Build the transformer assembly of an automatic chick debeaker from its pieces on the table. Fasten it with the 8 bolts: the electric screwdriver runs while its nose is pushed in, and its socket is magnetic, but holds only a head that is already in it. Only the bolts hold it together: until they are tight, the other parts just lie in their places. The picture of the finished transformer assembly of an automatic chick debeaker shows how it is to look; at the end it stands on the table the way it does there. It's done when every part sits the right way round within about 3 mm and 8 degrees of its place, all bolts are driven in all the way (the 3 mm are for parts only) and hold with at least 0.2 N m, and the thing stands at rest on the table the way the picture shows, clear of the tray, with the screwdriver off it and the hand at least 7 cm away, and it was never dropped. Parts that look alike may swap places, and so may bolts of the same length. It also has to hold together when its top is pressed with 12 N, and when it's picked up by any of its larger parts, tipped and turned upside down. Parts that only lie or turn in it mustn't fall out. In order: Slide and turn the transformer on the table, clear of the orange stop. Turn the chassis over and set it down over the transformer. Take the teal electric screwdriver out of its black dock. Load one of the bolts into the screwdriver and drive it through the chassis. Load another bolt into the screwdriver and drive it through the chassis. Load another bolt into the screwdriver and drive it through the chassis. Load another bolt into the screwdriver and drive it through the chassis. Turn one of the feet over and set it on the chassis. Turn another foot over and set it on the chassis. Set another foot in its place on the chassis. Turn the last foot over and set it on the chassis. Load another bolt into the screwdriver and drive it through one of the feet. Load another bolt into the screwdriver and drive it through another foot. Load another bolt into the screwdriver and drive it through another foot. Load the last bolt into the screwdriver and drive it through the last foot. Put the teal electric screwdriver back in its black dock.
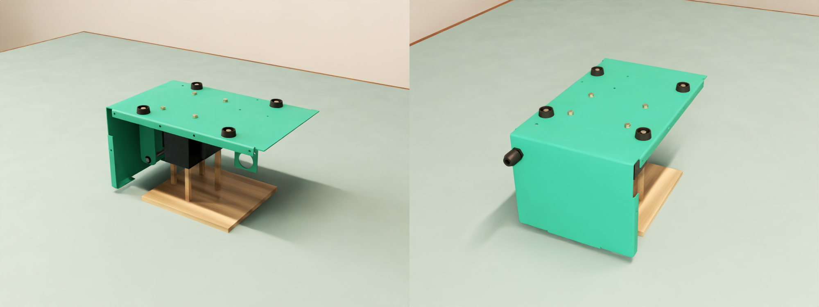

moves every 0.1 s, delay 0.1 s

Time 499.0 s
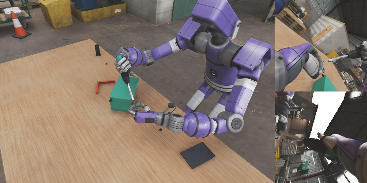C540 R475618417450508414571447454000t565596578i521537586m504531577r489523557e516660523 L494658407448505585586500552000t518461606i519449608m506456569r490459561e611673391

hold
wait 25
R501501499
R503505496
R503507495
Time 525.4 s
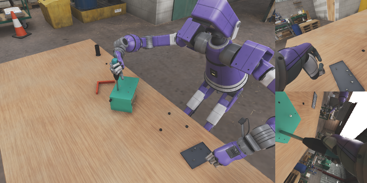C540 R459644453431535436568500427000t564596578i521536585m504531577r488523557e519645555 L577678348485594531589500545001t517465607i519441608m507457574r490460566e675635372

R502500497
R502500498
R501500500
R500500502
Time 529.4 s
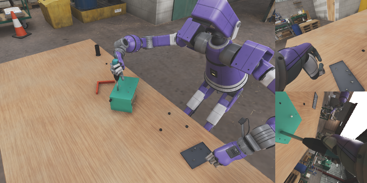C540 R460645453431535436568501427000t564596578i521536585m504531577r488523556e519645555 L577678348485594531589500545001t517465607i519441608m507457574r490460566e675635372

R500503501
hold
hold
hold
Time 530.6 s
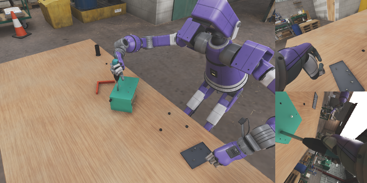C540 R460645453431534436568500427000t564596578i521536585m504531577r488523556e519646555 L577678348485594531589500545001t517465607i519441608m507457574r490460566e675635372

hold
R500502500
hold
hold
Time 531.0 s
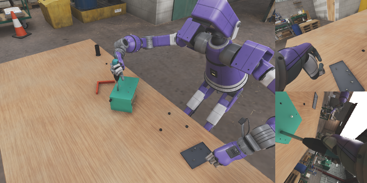C540 R460645453431534436568500427000t564596578i521536585m504531577r488523556e519646555 L577678348485594531589500545001t517465607i519441608m507457574r490460566e675635372

hold
R500502500
R500503500
R500504500
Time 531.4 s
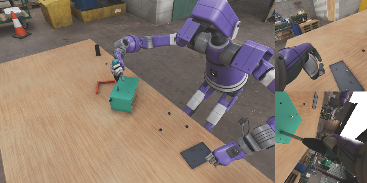C540 R460645453431534436568500427000t564596578i521536585m504531577r488523556e519646555 L577678348485594531589500545001t517465607i519441608m507457574r490460566e675635372

hold
R500504500
Ri500499490
Rm501501491
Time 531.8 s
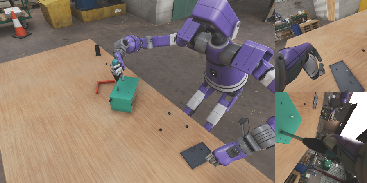C540 R460645453431534436568500427000t565596578i521536586m504531577r488523557e519646555 L577678348485594531589500545001t517465607i519441608m507457574r490460566e675635372

hold
hold
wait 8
R500501500
R500499500
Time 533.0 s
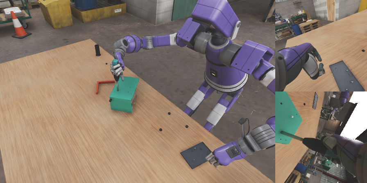C540 R460646453431535436568500427000t564596578i521536585m504531577r488523557e519646555 L577678348485594531589500545001t517465607i519441608m507457574r490460566e675635372

R500499500
R500499500
hold
hold
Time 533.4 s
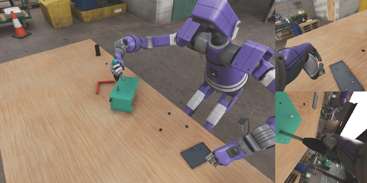C540 R460645453431535436568500427000t564596578i521536585m504531577r488523557e519646555 L577678348485594531589500545001t517465607i519441608m507457574r490460566e675635372

hold
hold
hold
hold
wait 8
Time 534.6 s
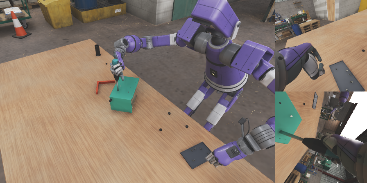C540 R460645453431535436568500427000t564596578i521536585m504531577r488523557e519646555 L577678348485594531589500545001t517465607i519441608m507457574r490460566e675635372

hold
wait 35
L497502508501502501500i499499500
L490505522504505502500
L486507531507508503500t500501500
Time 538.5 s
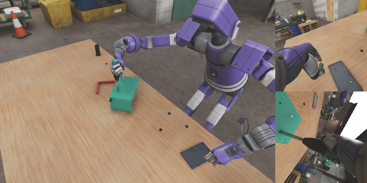C540 R460645453431535436568500427000t564596578i521536585m504531577r488523557e519646555 L576679350485593533590500543001t517465607i518441608m507457574r490460566e675635372

L485509534508508503500e493511499
L487511534507508503500i500499500
L490514535507509503500t500501500
L500520525503507501500
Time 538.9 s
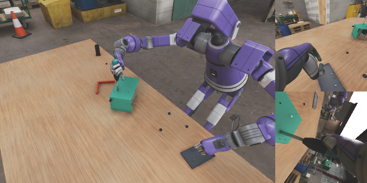C540 R460645453431535436568500427000t564596578i521536585m504531577r488523557e519646555 L570683366486589544595500531002t517466607i518440608m507457574r490460566e672640372

L513524510498504499500
L523525497494502498500
L528526492492501498500
L529525491491501497500
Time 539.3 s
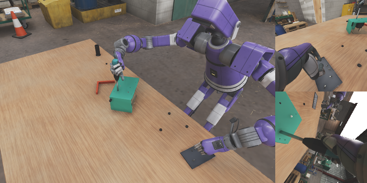C540 R460645453431535436568500427000t564596578i521536585m504531577r488523557e519646555 L577693369490590541597500525003t517466607i518440608m507457574r490460566e675640373

L527523490491500497500
L523521490492500498500
L520517492494500498500
L513511494496500498500
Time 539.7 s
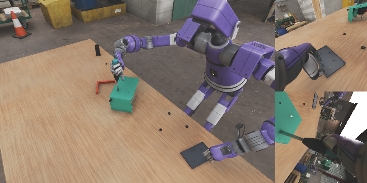C540 R460645453431535436568500427000t564596578i521536585m504531577r488523557e519646555 L588703365493595530597500525003t517466607i518440608m507457574r490460566e681631375

L506505497
hold
hold
hold
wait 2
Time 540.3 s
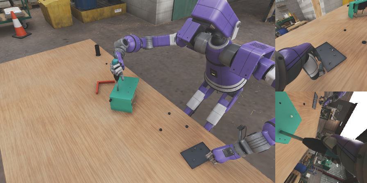C540 R460645453431535436568500427000t564596578i521536585m504531577r488523557e519646555 L591705363494596527597499525003t517466607i518440608m507457574r490460566e682629375

hold
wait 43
L491501497499506500500
L476501492499516500500
R500500500 L466501489500523500500t501501500i500499500
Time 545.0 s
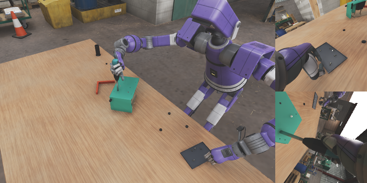C540 R460645453431535436568500427000t564596578i521536585m504531577r488523557e519646555 L588706362496596527598499518003t517466607i518440608m507457574r490460566e681632375

L463501489500525500500
L463501490500525500500t500501500
L466501490500524500500
L468501491500523500500i500499500
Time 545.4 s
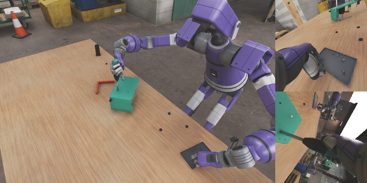C540 R460645453431535436568501427000t564596578i521536585m504531577r488523557e519646555 L572706358506596528598500481004t518467607i518439608m507457574r490460566e661654373

L472501492499520499500t500501500
L482500494499513499500
L492499497
hold
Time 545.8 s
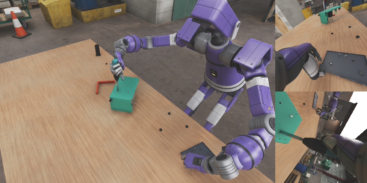C540 R459645453431535436568500427000t564596578i521536585m504531577r488523557e519646555 L563706355513596525590499457006t517468606i518438608m507457574r490460566e637657372

hold
hold
hold
L500500500
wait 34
L501501503500500501500
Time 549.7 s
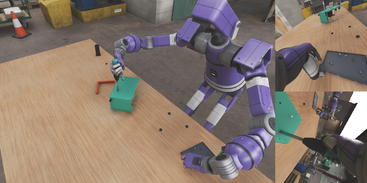C540 R460645453431535436568500427000t564596578i521536585m504531577r488523557e519646555 L563706355513596525591499458006t518468606i518438608m507457574r490460566e636657372

L506505513501500502500e517502502
L510509519501499503500
L508512516501499503500
L505512510
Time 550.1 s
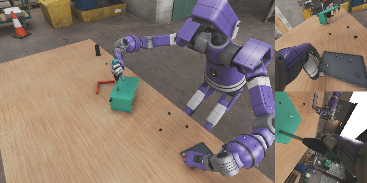C540 R460645453431535436568500427000t565596578i521536585m504531577r488523557e519645555 L565708359510596526591502458006t518468606i518438608m507457574r490460566e642658373

L502508505
L501505501
L500504500
L500503500
